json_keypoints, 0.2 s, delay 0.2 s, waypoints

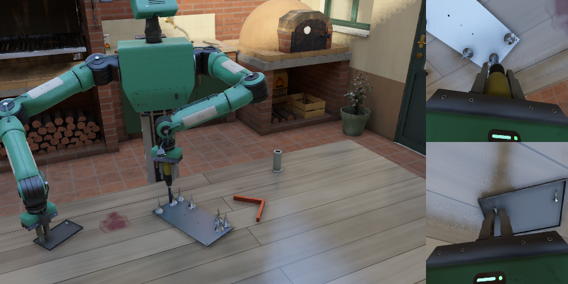R 573 -495 776, 0 0 -100, -66 75 0, 12. L 483 -27 906, 3 -1 -100, -50 -87 0, 34. Base. Camera 1768 -149 1637, -88 21 -42, 24 97 -2
{"right": {"points": [573.2, -495.7, 896.5, 583.2, -507.3, 776.4, 562.5, -483.5, 776.6]}, "left": {"points": [480.4, -25.7, 1026.1, 469.9, -50.7, 906.1, 496.8, -3.9, 906.1]}, "base": [0.0, 0.0, 0.000]}

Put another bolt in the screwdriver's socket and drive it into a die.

{"right": {"points": [575.1, -496.2, 894.5, 585.2, -507.8, 774.4, 564.5, -484.0, 774.6]}, "left": {"points": [480.8, -24.4, 1022.0, 478.5, -35.5, 902.1, 488.7, -17.8, 902.0]}, "base": [-0.1, 0.6, -0.001]}
